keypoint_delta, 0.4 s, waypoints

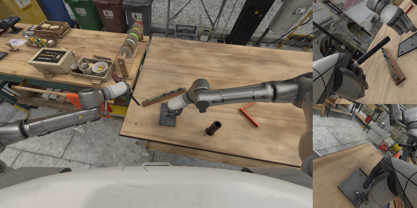R 94 648 322, 0 100 0, -99 0 -13, 2, tips 17 37 122, 19 64 124, 7 47 80, -11 43 71. L -152 589 435, 22 87 45, -80 42 -42, 0, tips 24 -69 112, 22 -45 68, 6 -43 69, -11 -41 63. Base. Head 0 58. Camera 681, 0 85 53, 100 0 0

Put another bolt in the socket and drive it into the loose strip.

R500528490504500502496500501t500500500i500500500m500501500r500500500 L500499500500500499500500499t501498499i500501499m499496499r500498497 B500500500
